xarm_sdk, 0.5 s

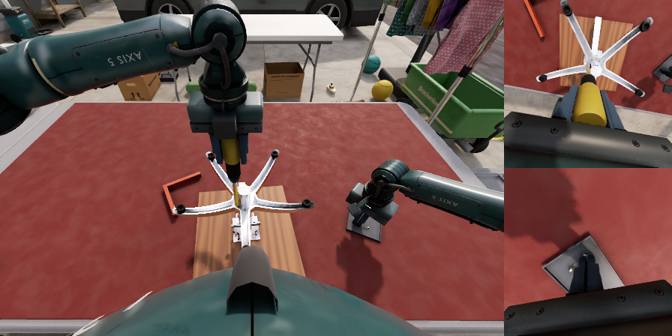R 438 -318 15, -1 0 -100, 71 70 0, 2. L 406 39 315, -1 -1 -100, -1 -100 1, 34. Base. Head 0 47. Camera 109 0 604, 68 0 -73, 0 -100 0
right.set_servo_cartesian([438.1, -317.8, 15.1, -179.9, -0.3, 134.6])
right.set_gripper_position(14)
left.set_servo_cartesian([406.4, 39.0, 315.4, 179.5, 0.4, -0.6])
left.set_gripper_position(266)
base.move(0.0, 0.0, 0.0)
head.move(0.1, 47.1)

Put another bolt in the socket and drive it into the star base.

right.set_servo_cartesian([438.2, -318.1, 28.1, -179.8, -0.4, 134.6])
right.set_gripper_position(0)
left.set_servo_cartesian([406.3, 38.8, 316.3, 179.6, 0.3, -0.5])
left.set_gripper_position(0)
base.move(0.0, 0.1, 0.0)
